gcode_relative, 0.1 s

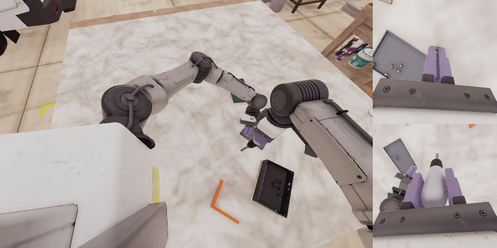R 445 163 1063, 9 -20 -98, -89 -46 1, 34. L 523 262 826, -16 -65 -74, -90 40 -16, 2. Base. Camera 167 60 1457, 5 42 -91, 99 -12 0

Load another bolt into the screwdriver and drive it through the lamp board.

T1 G91 G1 X0.0 Y0.0 Z0.0 A0.0 B0.0 C0.0 S13.5
T2 G91 G1 X-8.8 Y-3.1 Z3.0 A-5.7 B2.8 C2.6 S2.8
